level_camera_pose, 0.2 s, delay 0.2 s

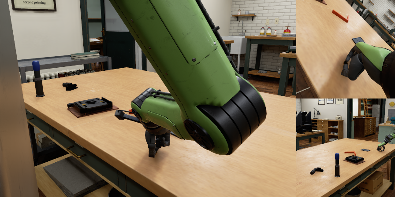R 20 387 684, 0 100 0, 34 0 94, 3, tips 17 34 105, 18 60 107, 7 44 68, -10 41 60. Base. Camera 389, 0 29 96, 100 1 0
R505597421500600500534500594003t500500500i500500500m500500500r500500500 B500500500

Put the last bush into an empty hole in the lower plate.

R505594421500600500536500593001i500499500r500500501
